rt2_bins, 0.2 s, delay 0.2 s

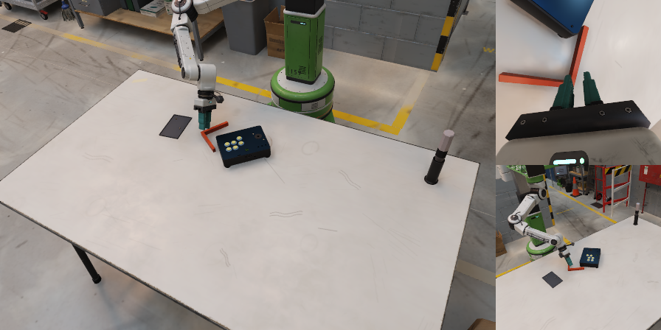R 849 -62 824, 47 8 -88, 88 -8 47, 22. Base. Camera 1814 793 1897, -57 -39 -73, -48 87 -9

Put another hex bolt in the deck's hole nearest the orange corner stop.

0 129 108 126 157 123 88 195 128 128 128
